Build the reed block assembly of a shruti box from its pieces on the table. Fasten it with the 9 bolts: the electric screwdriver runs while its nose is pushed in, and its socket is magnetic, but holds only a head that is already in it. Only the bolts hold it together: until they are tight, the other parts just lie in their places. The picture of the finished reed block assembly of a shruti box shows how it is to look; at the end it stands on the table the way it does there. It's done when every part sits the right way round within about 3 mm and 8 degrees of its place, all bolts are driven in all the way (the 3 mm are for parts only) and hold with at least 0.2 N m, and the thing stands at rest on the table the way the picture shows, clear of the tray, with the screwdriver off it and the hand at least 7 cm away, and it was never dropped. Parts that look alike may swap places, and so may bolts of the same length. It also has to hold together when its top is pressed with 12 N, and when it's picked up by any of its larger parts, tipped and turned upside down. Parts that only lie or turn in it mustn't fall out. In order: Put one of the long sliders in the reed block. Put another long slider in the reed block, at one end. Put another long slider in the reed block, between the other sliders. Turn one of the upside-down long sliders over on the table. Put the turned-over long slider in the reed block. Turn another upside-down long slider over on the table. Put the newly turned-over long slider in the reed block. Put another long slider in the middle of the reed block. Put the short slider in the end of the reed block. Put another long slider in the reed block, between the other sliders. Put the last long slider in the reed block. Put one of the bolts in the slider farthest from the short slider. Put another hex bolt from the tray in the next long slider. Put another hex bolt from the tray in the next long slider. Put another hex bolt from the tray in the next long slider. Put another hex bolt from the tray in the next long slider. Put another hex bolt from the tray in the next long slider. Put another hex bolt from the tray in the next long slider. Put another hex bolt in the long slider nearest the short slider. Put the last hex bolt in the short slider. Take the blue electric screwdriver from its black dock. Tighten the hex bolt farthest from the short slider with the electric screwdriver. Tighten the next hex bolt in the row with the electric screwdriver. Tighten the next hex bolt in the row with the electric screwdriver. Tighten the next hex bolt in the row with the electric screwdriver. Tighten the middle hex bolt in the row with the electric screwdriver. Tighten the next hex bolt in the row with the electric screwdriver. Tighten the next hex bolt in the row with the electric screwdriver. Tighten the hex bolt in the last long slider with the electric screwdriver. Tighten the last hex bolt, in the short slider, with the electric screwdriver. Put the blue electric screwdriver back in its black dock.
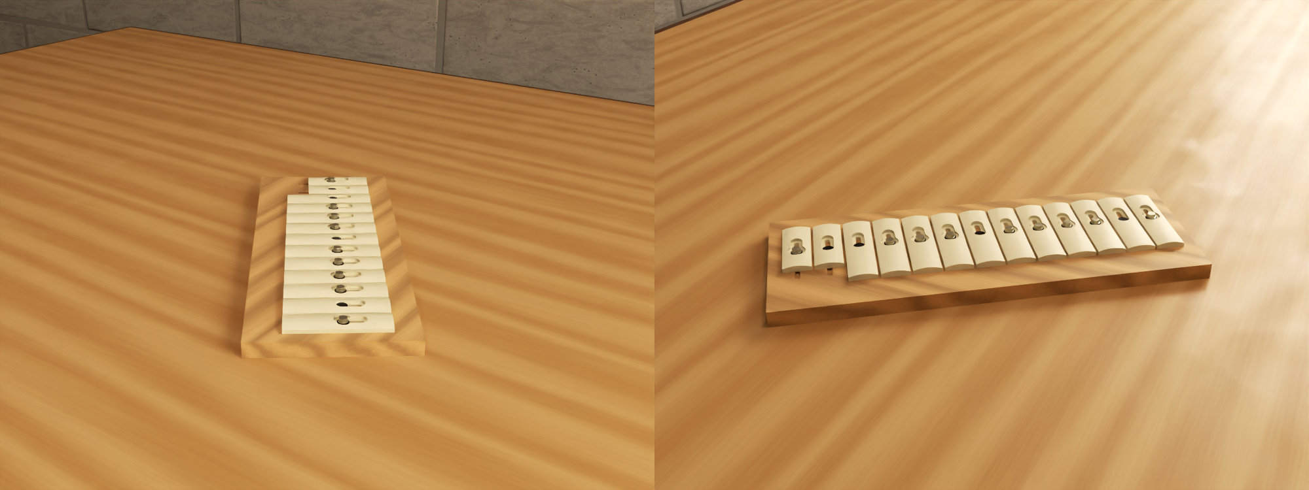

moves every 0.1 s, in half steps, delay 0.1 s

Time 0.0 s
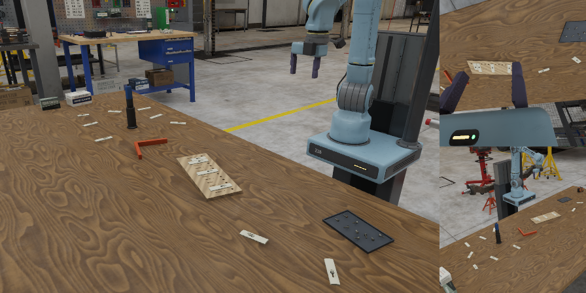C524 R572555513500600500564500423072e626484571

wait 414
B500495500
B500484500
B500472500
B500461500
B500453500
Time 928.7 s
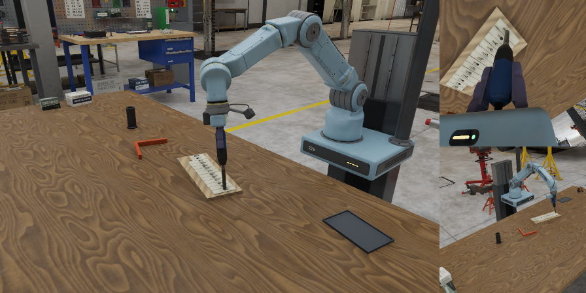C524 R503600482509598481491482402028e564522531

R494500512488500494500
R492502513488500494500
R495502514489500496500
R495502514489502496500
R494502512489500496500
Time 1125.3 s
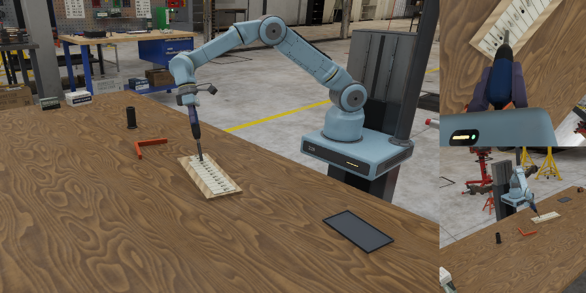C524 R479600534519589458487460409028e545526568

R496480498523500511500
R494484499528500511500
R494486499532500513500
R495490496533500515500
R496496498529500513500
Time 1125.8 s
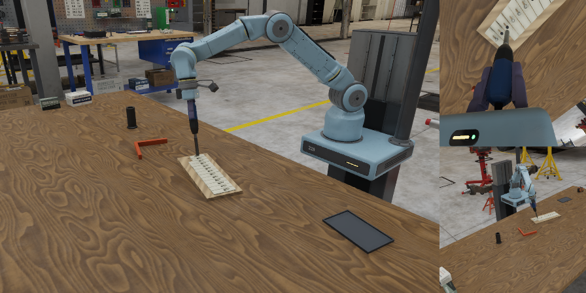C524 R478596534510597479490480403028e549522560

R496502498524500512500
R497504500519500509500
R499504498512500506500
R500504500507500502500
hold
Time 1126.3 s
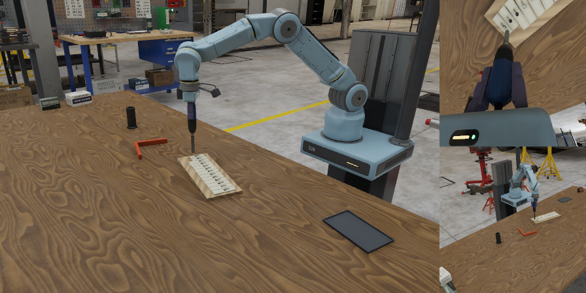C524 R477596533500600499491499400028e553521552

R500500500
hold
hold
hold
R500498500
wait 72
R504502502
R508504501
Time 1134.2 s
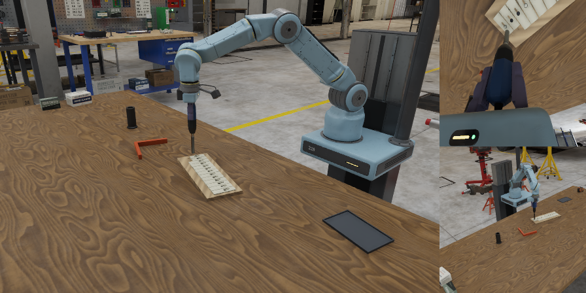C524 R477597534500600500491500400028e553521551

R508502501
R508502501
R507504502
R507502502
hold
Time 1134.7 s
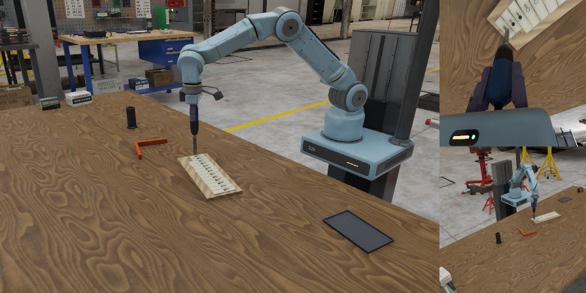C524 R479598534500600500491500400028e554520551

hold
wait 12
R500500500
R500504500
R500506500
hold
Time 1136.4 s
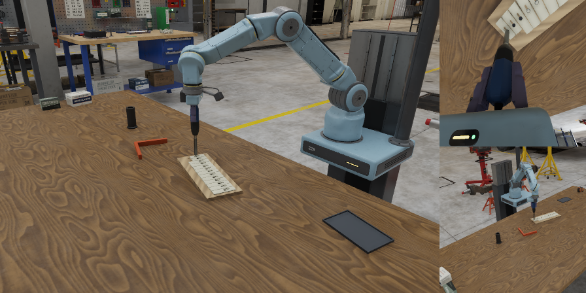C524 R479599534500600500491500400028e554520551

R497502500
R498502501
R500504500
R500508500
R500510500
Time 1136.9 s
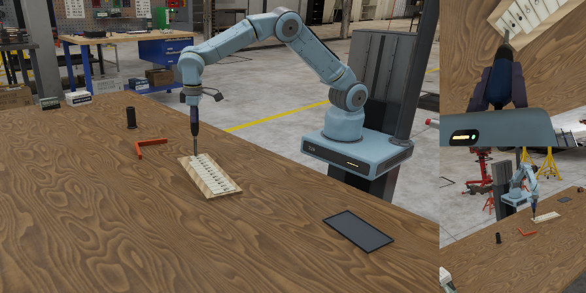C524 R479599534500600500491500400028e554520551

hold
R500508500
R500510500
hold
hold
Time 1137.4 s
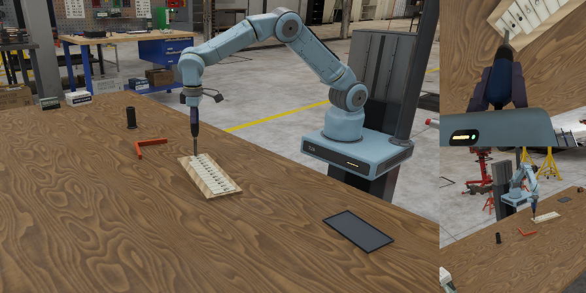C524 R479600534500600500491500400028e554520551

hold
hold
hold
R498508501
R500510500
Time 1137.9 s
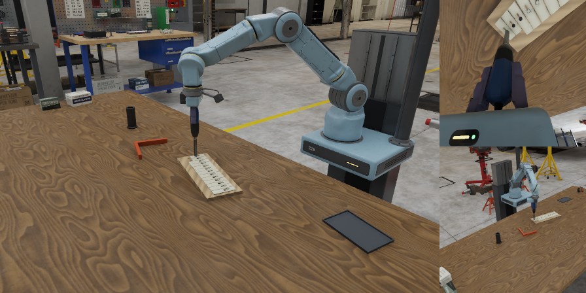C524 R479600534500600500491500400028e554520551

hold
R500508500
hold
hold
hold
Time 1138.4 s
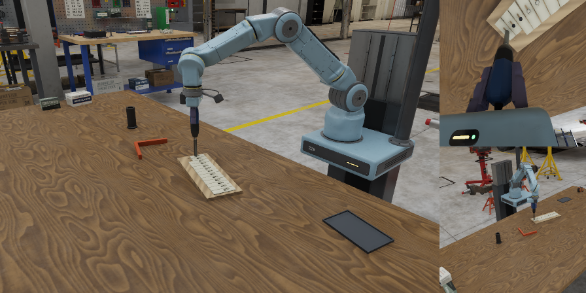C524 R479600534500600500491500400028e553521551

R500510500
hold
hold
hold
hold
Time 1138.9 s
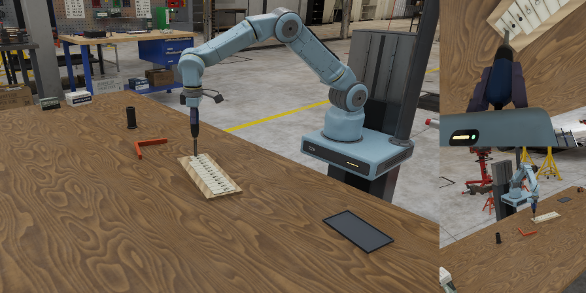C524 R479601534500600500491500400028e553521551

hold
R498510501
hold
hold
hold
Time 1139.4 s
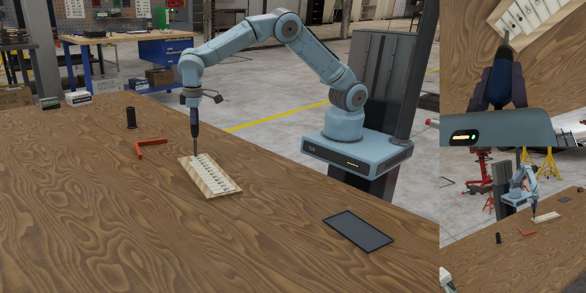C524 R479601534501600500491500400028e553521551

R500510500
hold
hold
hold
hold
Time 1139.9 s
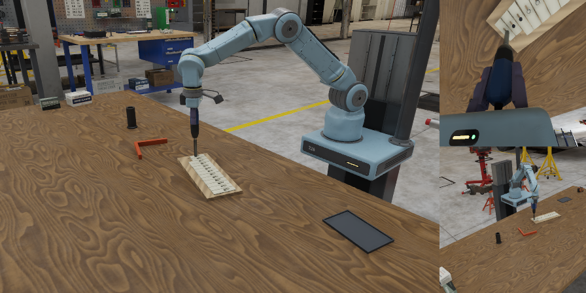C524 R479601534500600500491500400028e553521551

R500510500
hold
hold
hold
hold
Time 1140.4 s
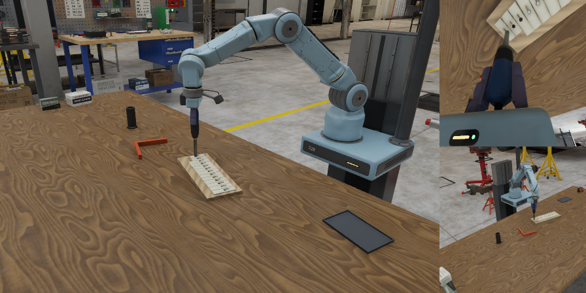C524 R479601534500600500492500400028e553521551

hold
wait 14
R500504500
R500500500
R500500500
R500500503
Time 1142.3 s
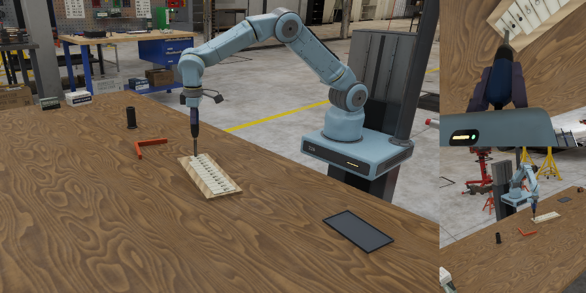C524 R479601534500600500491500400028e553521551

R498500507496500498500
R496500511492500496500
R494500512489500496500
R496500511490500497500
R496500511490500497500
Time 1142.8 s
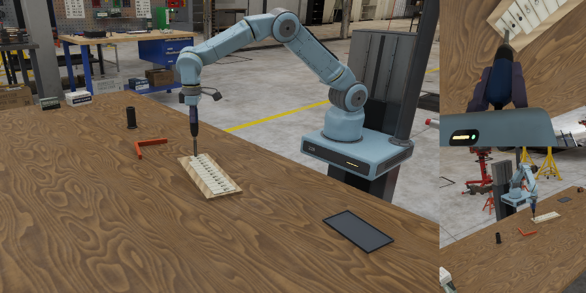C524 R478600536503600494491495401028e552521555

R494502512489500496500
R494502512489500496500
R494502512489500496500
R494502512489500496500
R494502512489500496500
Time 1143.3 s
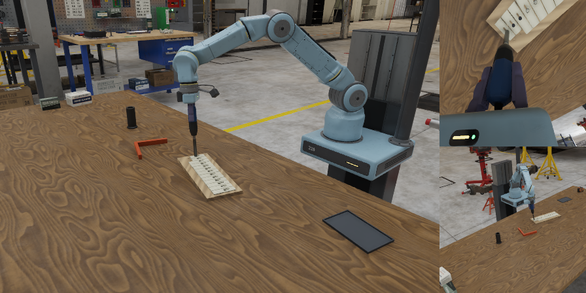C524 R477600539507599485491485401028e549522560

R494502512489502496500
R494502512489500496500
R495502514489500496500
R495504514489500496500
R494504512489500496500
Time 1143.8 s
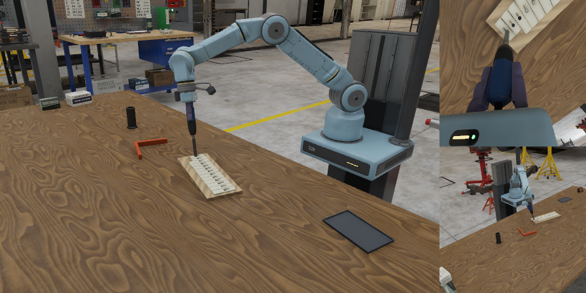C524 R475600543512596475490476403028e546525566

R494504512489500496500
R496504511489500496500
R494504512489500496500
R496504511491502494500
R496504511490502497500
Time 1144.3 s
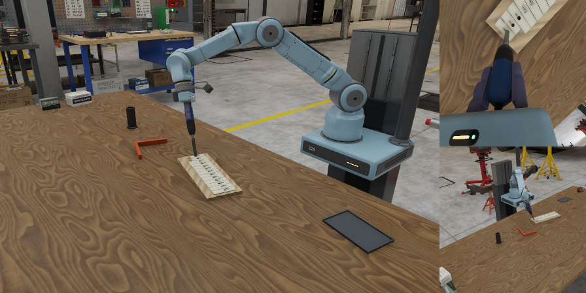C524 R474601546516592465489467406028e542528572

R496504511490500497500
R494504509492500496500
R496500508493500498500
R498496504
R498490501
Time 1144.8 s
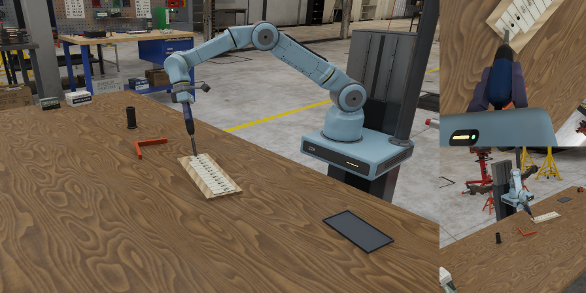C524 R473602549520588458487459410028e540531576

R500490500
hold
hold
R500498500
hold
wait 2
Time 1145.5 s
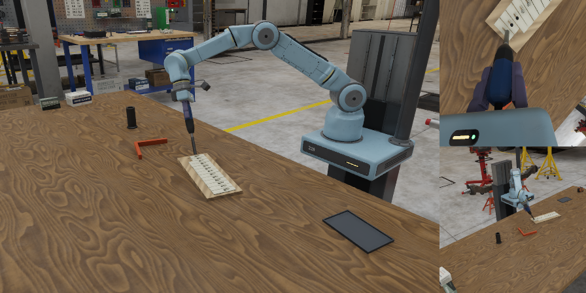C524 R473601549519588457487459410028e540531576

R500498500499500498500
hold
hold
R501498502
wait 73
R500494500
R500484500
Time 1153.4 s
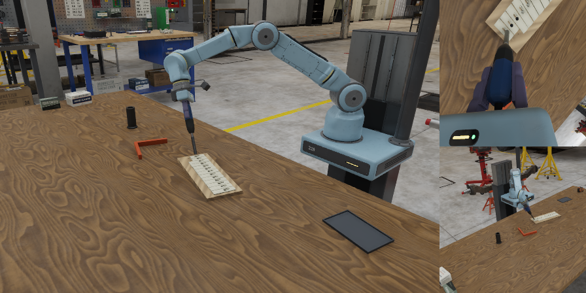C524 R473601549520588457487459410028e540531576

R500468500
R501452502
R501440502
R500432500
R500432500
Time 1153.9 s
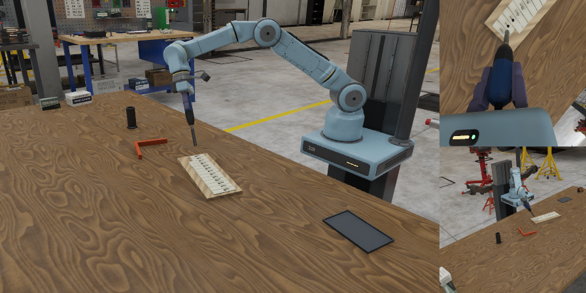C524 R473591549520588457487459410028e542528576

R500444500
R500456500
R500470500
R500480500
hold
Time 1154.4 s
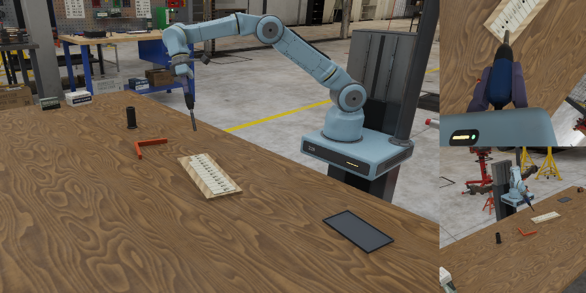C524 R473577549520588457487459410028e544526576

hold
hold
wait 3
B500496500
B500488500
B500479500
